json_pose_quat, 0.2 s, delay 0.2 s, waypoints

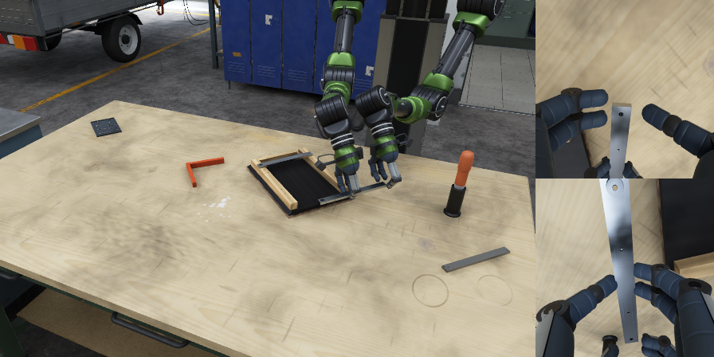R 733 -10 82, -12 15 -98, -77 -63 0, 14, tips 0 -15 143, 12 16 145, -12 16 146. L 668 74 91, 0 14 -99, 79 61 8, 32, tips 0 25 129, 12 -24 131, -12 -24 131. Base. Camera 1758 188 764, -78 -34 -53, -40 92 0
{"right": {"position": [0.733, -0.010, 0.082], "rotation": [0.040, -0.899, 0.427, 0.088], "gripper": 0.014, "thumb": [0.000, -0.015, 0.143], "index": [0.012, 0.016, 0.145], "middle": [-0.012, 0.016, 0.146]}, "left": {"position": [0.668, 0.074, 0.091], "rotation": [0.031, -0.438, -0.896, -0.061], "gripper": 0.032, "thumb": [0.000, 0.025, 0.129], "index": [0.012, -0.024, 0.131], "middle": [-0.012, -0.024, 0.131]}, "base": [0.000, 0.000, 0.000]}

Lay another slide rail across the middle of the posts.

{"right": {"position": [0.708, -0.089, 0.104], "rotation": [0.041, -0.897, 0.430, 0.090], "gripper": 0.000, "thumb": [0.000, 0.002, 0.136], "index": [0.012, -0.001, 0.139], "middle": [-0.012, 0.000, 0.139]}, "left": {"position": [0.667, 0.075, 0.092], "rotation": [0.030, -0.435, -0.898, -0.065], "middle": [-0.012, -0.024, 0.130]}}
